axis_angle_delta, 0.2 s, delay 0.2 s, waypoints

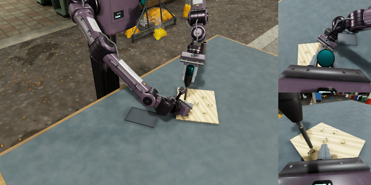R 650 -13 22, 10 88 -47, 99 -11 1, 0. L 614 -14 168, 26 -51 -82, -89 -45 0, 35. Base. Camera 1070 -746 772, -57 52 -64, 68 73 -1

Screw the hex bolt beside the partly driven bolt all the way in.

right position: -0.2 0.0 -0.7; rotation: -0.86 0.40 0.33 1.3
left position: 0.2 -1.3 -0.5; rotation: -0.78 0.63 0.01 0.1; gripper: 0.0
base: 0.0 0.0 0.0
